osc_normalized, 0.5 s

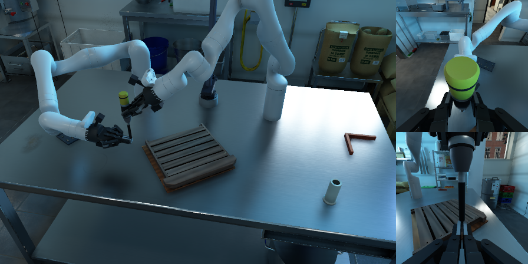R 518 -243 128, 0 99 -12, 100 0 0, 2. L 516 -209 270, 7 -80 -59, -100 -8 -1, 31. Camera 1415 218 914, -78 -15 -61, -19 98 0

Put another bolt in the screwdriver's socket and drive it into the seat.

[-0.001, 0.000, -0.004, 0.000, 0.000, 0.000, 0.61, 0.004, 0.001, 0.004, 0.000, 0.000, 0.000, 0.99]
